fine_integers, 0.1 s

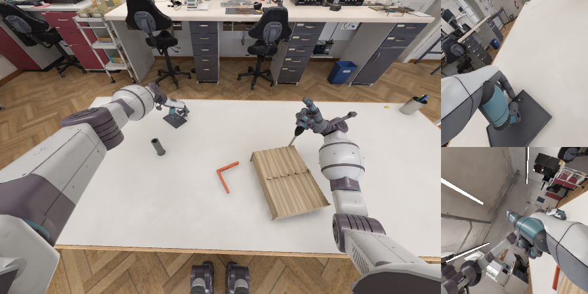R 571 -307 305, -73 62 27, 67 72 17, 0, tips 86 116 98, 31 45 89, 7 37 75. L 916 288 13, 0 0 -100, -53 85 0, 2, tips 24 -42 133, 27 -75 136, 9 -55 93. Base. Camera 165 2 715, 59 1 -81, 2 -100 0
57128,-30746,30544,-3455,-12842,-7519,0,8618,11621,9798,3112,4504,8932,695,3716,7501,91598,28809,1334,8577,-30216,-26,189,2417,-4230,13329,2691,-7455,13552,855,-5462,9310,0,0,0

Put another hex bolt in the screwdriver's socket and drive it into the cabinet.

57193,-30768,30291,-3438,-12654,-7529,0,8304,11842,9867,3195,4625,8371,773,4096,7252,91633,28795,1342,8577,-30218,-30,168,2416,-4213,13332,2687,-7461,13548,854,-5499,9268,-6,-17,-1
